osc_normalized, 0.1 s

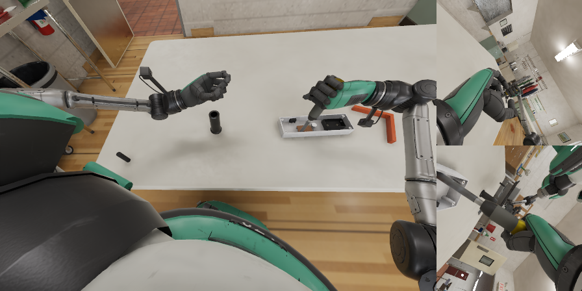R 557 -38 189, 49 87 -9, -87 49 -2, 0, tips 36 65 102, 20 36 70, 5 35 69, -9 32 63, -22 32 59. L 415 162 235, -8 -96 26, -100 8 0, 16, tips 17 -25 107, 17 -69 108, 6 -43 74, -10 -40 66, -22 -39 60. Base. Head 26 54. Camera 125 31 498, 41 25 -88, 43 -90 -6

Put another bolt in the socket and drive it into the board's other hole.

[0.003, 0.003, -0.001, 0.000, 0.000, 0.000, 1.00, 0.000, 0.000, 0.000, 0.000, 0.000, 0.000, 0.000, 0.000, 0.000, 0.000, 0.000, 0.000, 0.000, 0.000, 0.000, 0.000, 0.000, 0.000, 0.000, 0.000, 0.000, 0.67, 0.000, 0.000, 0.000, 0.000, 0.000, 0.000, 0.000, 0.000, 0.000, 0.000, 0.000, 0.000, 0.000, 0.000, 0.000, 0.000, 0.000, 0.000, 0.000, 0.000]
